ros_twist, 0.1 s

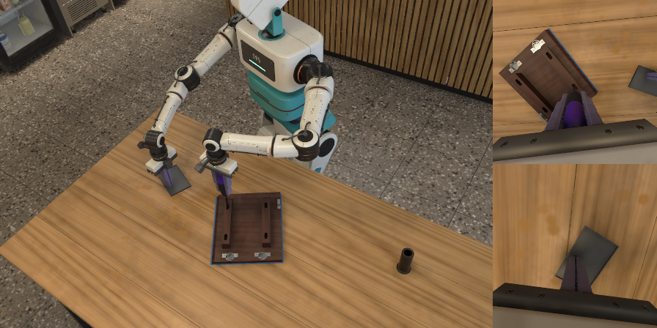R 601 -75 15, 0 -1 -100, -96 -29 0, 2. L 497 216 156, 0 0 -100, 37 -93 0, 31. Base. Camera 974 1223 1479, -34 -59 -74, -80 59 -10

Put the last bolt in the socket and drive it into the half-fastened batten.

right_twist: {linear: {x: -0.001, y: -0.004, z: 0.065}, angular: {x: 0.00, y: 0.00, z: 0.00}}
right_gripper: {position: 0.001}
left_twist: {linear: {x: 0.000, y: 0.000, z: -0.010}, angular: {x: 0.00, y: 0.00, z: 0.00}}
left_gripper: {position: 0.024}
cmd_vel: {linear: {x: 0.000, y: 0.000}, angular: {z: 0.00}}
